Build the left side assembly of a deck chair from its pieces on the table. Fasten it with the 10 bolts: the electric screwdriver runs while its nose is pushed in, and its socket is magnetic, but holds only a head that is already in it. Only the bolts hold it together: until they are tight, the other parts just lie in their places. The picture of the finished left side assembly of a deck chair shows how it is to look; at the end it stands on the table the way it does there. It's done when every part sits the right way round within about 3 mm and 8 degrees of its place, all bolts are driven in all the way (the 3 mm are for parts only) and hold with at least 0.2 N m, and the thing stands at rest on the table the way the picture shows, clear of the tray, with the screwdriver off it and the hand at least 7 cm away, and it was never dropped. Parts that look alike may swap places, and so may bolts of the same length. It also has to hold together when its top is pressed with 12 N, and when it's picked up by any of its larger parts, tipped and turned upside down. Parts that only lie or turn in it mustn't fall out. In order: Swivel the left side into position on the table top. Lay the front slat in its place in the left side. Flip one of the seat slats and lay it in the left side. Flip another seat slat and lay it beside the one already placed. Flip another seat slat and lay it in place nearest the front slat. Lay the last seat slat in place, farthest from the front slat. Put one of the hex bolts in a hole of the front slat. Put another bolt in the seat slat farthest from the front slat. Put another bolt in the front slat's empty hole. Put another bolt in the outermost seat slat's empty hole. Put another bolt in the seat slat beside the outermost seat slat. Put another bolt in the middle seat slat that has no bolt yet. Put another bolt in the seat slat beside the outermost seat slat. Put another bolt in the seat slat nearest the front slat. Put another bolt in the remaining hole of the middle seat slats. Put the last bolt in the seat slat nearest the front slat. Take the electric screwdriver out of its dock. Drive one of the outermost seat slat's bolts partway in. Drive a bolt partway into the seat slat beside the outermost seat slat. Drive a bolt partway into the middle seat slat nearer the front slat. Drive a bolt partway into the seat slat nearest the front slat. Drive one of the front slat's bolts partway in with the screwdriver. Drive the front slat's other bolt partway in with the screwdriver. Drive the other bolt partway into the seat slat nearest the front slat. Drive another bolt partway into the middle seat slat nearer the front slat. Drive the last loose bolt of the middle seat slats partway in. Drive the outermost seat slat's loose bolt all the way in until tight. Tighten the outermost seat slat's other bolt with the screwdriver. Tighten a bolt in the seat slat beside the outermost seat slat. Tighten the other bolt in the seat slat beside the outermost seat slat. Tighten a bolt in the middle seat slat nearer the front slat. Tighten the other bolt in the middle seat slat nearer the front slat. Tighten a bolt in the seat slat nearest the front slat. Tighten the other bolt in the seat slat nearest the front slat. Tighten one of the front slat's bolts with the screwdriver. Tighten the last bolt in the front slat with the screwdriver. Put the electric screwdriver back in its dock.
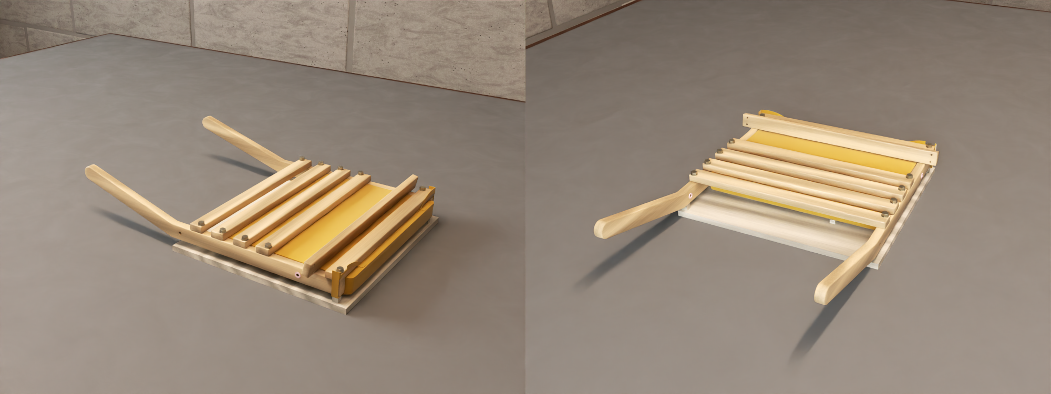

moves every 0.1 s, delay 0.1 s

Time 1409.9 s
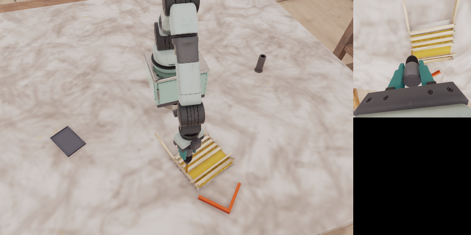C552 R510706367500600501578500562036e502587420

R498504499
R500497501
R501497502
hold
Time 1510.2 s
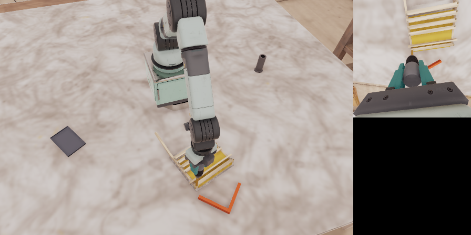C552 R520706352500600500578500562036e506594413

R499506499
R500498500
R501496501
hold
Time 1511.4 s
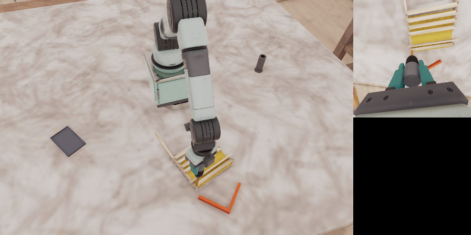C552 R520706352500600500578500562036e506594412

R499505499
R501497501
R502495501
R501498501
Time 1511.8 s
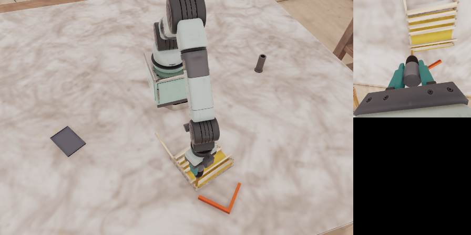C552 R520706352500600500578500562036e506594413

R499501500
R497506499
hold
R501498501
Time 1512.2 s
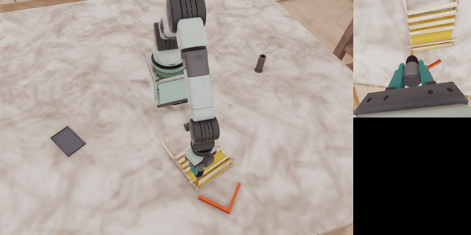C552 R520707352501600500579499562036e506595412

R502496502e508497504
hold
hold
hold
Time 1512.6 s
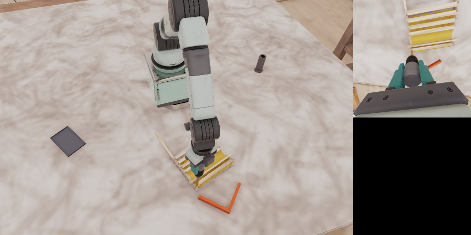C552 R520706352500600499579500562036e507594413

hold
hold
hold
hold
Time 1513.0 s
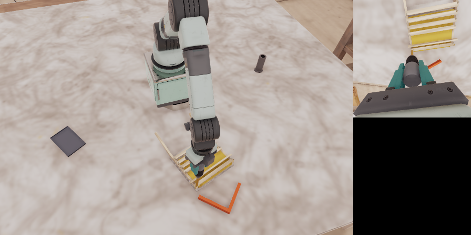C552 R520706352500600500579500562036e507594413

hold
R500499500
R499499499
R498503498
R497507498
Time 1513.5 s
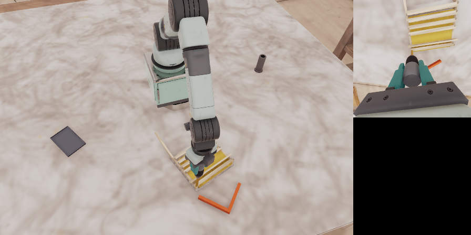C552 R520706352501600500578500562036e507594413

R498504499
R500497501
R500496501
hold
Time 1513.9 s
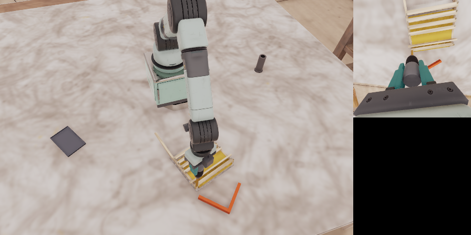C552 R520706352501600500579499562036e507594413

R499502499
R498507499
R499504500
R501497501
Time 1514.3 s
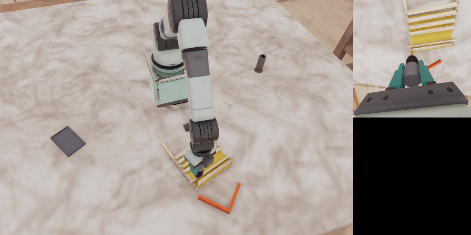C552 R520707352501600501579499562036e507595412

R501496501
hold
R499503500
R498508499
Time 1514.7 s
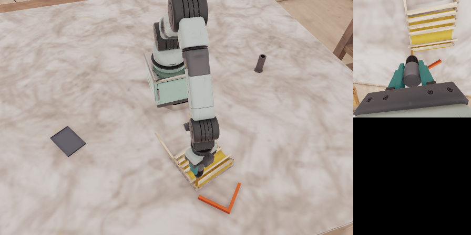C552 R520706352501600500579499562036e507594413

R499505500
R501497501
R502496502
hold
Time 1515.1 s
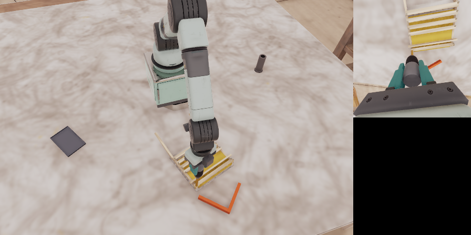C552 R520706352501600500579499562036e507594413

hold
hold
hold
hold
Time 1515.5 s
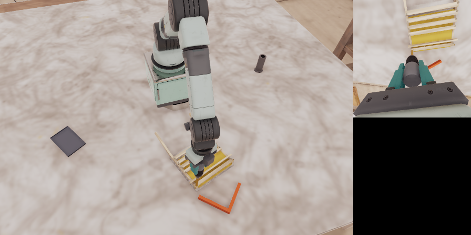C552 R520706352500600499579500562036e507594413

hold
hold
R500499500
R499499499
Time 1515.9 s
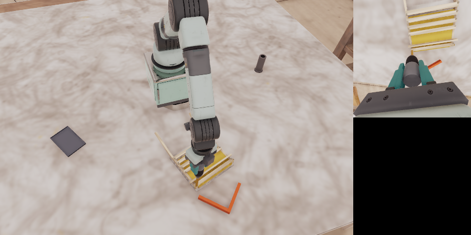C552 R520706352500600499579500562036e507594413

R498502498
R497506498
R498505499
R501498500
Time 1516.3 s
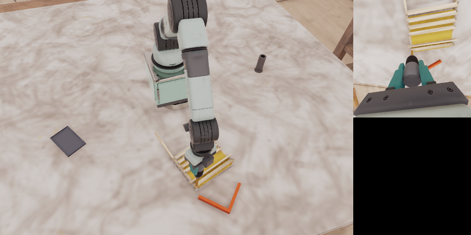C552 R520707352501600501578499562036e507595412

R502496501
R502498501
hold
hold
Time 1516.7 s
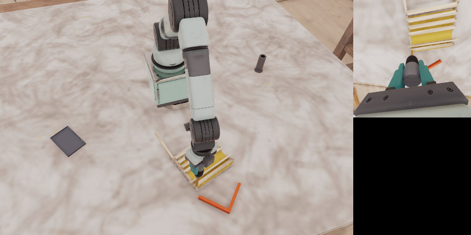C552 R520706352500600500579500562036e507594413

R500498500
hold
hold
hold
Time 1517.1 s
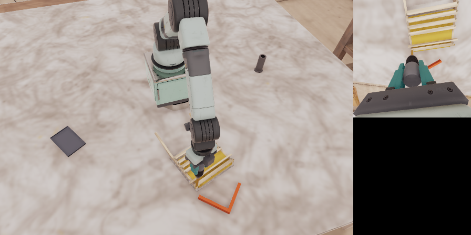C552 R520706352501600500579500562036e507594413

hold
R499498500
R498500499
R497505498
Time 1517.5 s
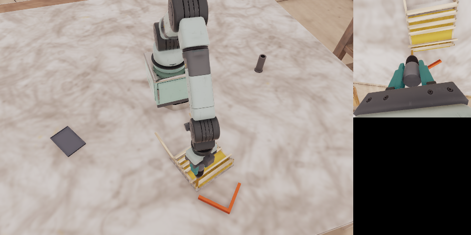C552 R520706352501600500578500562036e507594413

R498507498
R500502500
R502497502
R502498502
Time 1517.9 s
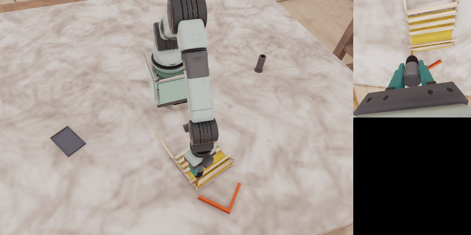C552 R520706352501600501579499562036e507594413

hold
R501499500
hold
hold
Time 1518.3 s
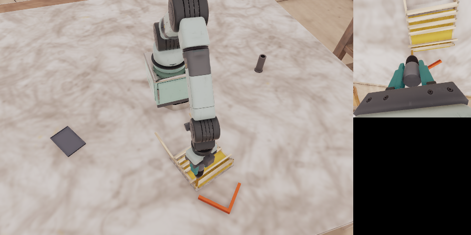C552 R520706352500600500579500562036e507594413

R500499500
hold
hold
R500499500
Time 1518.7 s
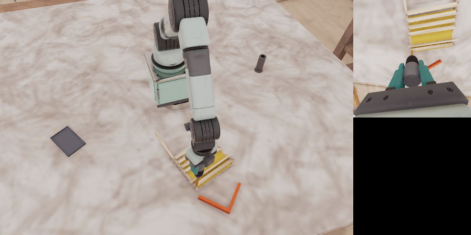C552 R520706352500600500579500562036e507594413

R499499499
R498502498
R497507498
R499505499
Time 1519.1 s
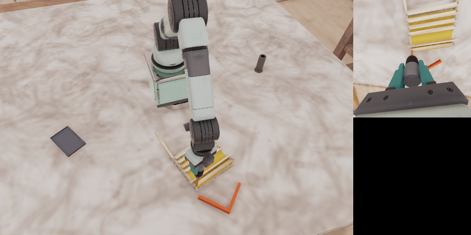C552 R520706352501600501578499562036e507595412

R501498501
R502497501
R501499501
hold
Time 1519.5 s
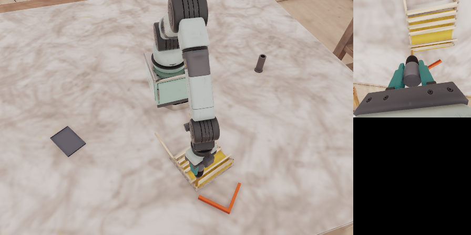C552 R520706352500600500579500562036e507594413

hold
hold
hold
hold
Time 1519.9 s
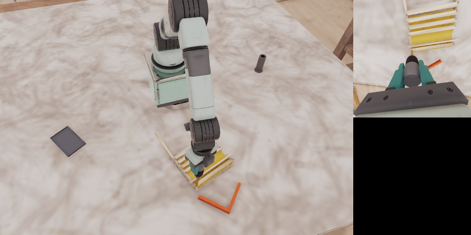C552 R520706352500600500579500562036e507594413

hold
hold
R500499499
R499501498
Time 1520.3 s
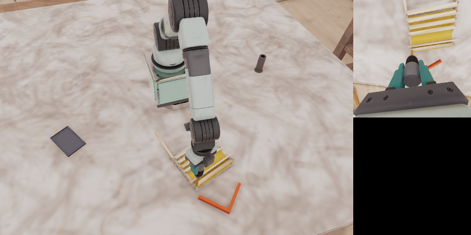C552 R520706352500600500579500562036e507594413

R497505498
R497506499
R500500500
R502495502
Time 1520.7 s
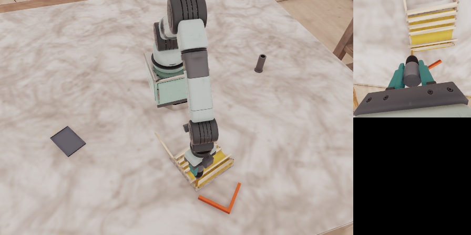C552 R520707352502600501578498562036e506595412

hold
hold
hold
hold
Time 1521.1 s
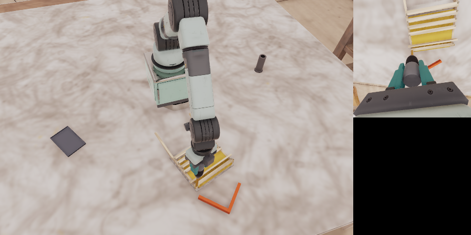C552 R520706352501600500579500562036e507594413

hold
hold
hold
hold
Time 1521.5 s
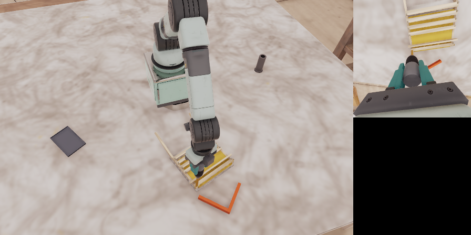C552 R520706352501600500579500562036e507594413

hold
R499500499
R497504498
R497506498
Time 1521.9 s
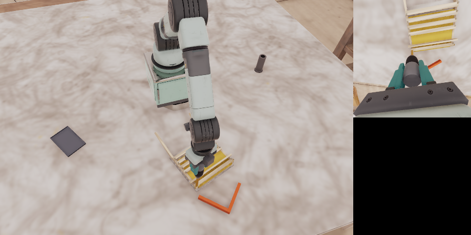C552 R520706352501600500578499562036e507594413

R499502500
R502496502
R502497502
hold
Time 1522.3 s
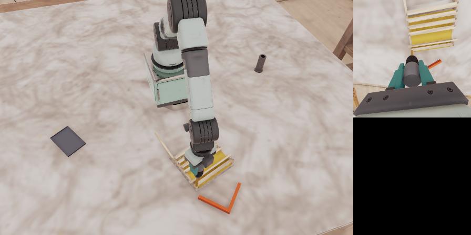C552 R520706352501600500579499562036e507594413

hold
hold
hold
hold
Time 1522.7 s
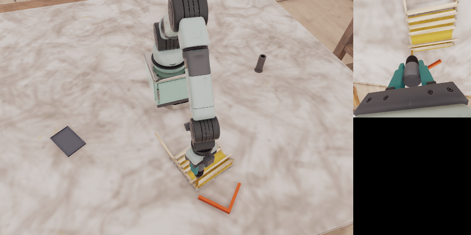C552 R520706352501600500579500562036e507594413

hold
hold
hold
hold
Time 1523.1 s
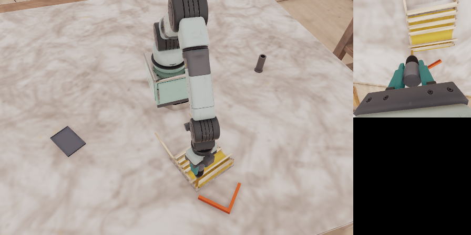C552 R520706352501600500579500562036e507594413

R499502499
R497506498
hold
R500499501
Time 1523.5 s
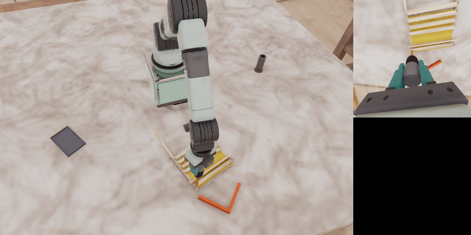C552 R520707352501600501578498562036e507595412

R502497502
hold
hold
R500499500
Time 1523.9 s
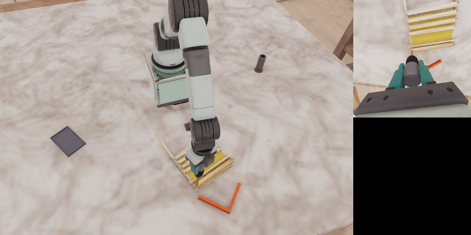C552 R520706352500600500579500562036e507594413

hold
hold
hold
hold
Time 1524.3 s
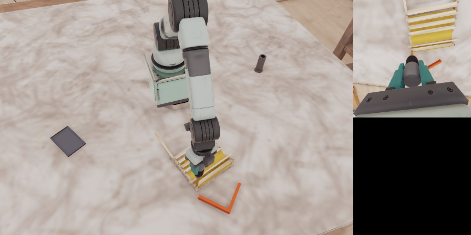C552 R520706352500600500579500562036e507594413

hold
R499499500
R498500499
R498504498
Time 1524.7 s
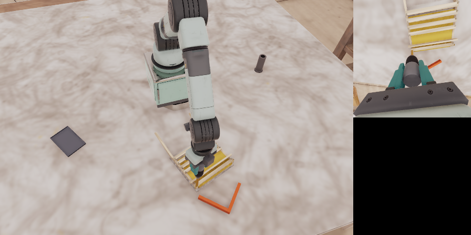C552 R520706352501600500578499562036e507594413

R498506498
R500501500
R501496502
hold
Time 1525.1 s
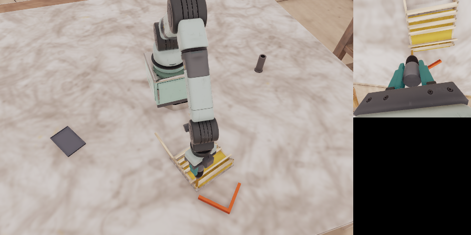C552 R520706352501600500579499562036e507594413

hold
hold
hold
hold
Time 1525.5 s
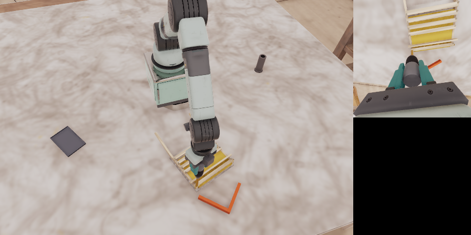C552 R520706352501600500579500562036e507594413

hold
hold
hold
hold
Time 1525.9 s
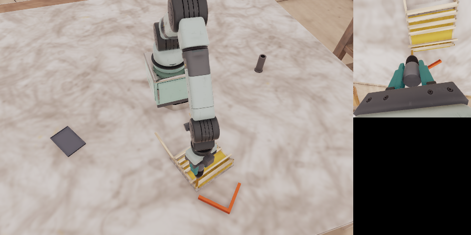C552 R520706352501600500579500562036e507594413

R499499499
R498503498
R497507498
R499504500
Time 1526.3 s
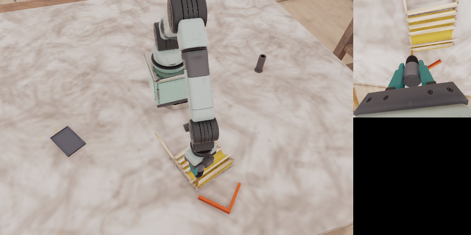C552 R520707352501600501578498562036e506595412

R501496501
R501496501
hold
hold
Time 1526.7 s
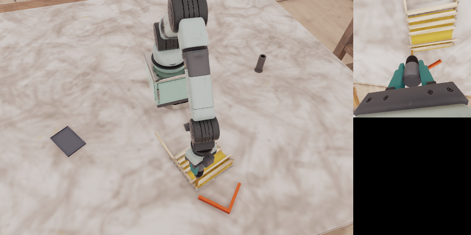C552 R520706352501600500579500562036e507594413

hold
hold
hold
hold
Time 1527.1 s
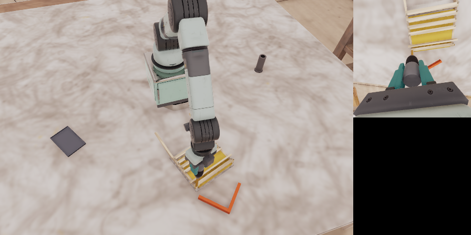C552 R520706352501600500579500562036e507594413

hold
hold
hold
R499499499
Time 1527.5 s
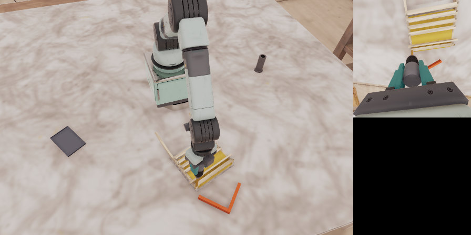C552 R520706352501600500579500562036e507594413

R498503498
R497508498
R498505499
R500498501
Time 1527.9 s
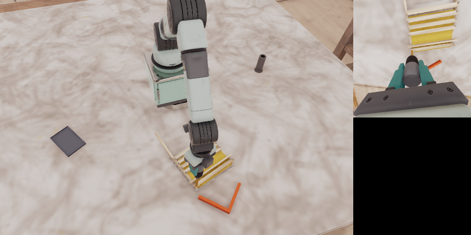C552 R520707352502600501578498562036e506595412

R501497501
R501499500499501501500
hold
hold
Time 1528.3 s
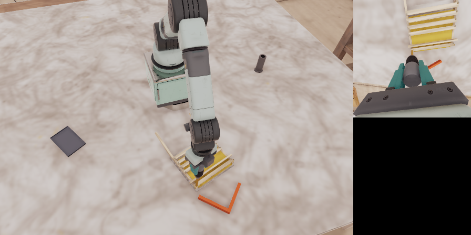C552 R520706352500600500579499562036e507595412

hold
R500500500
hold
hold
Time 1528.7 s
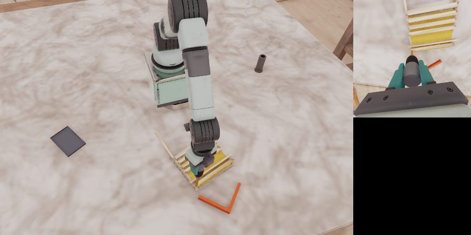C552 R520706352500600500579499562036e507594413

hold
R499500499
R499501499
R498506498
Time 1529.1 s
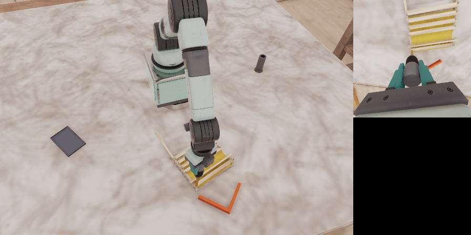C552 R520706352501600501579499562036e507595412

R498508499
R500501500
R501496502
R501498501
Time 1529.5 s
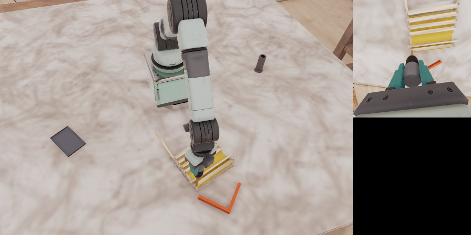C552 R520706352501600500578500562036e507594413

hold
hold
hold
hold
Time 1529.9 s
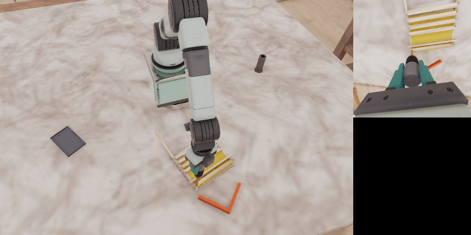C552 R520706352500600500579500562036e507594413

hold
hold
hold
R500499500
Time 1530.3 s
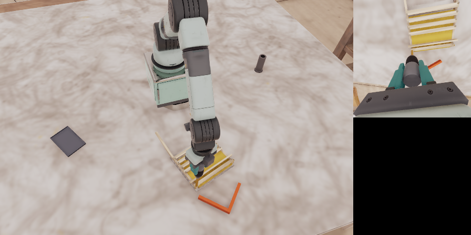C552 R520706352500600500579500562036e507594413

R499499500
R498503499
R497507497
R498504499
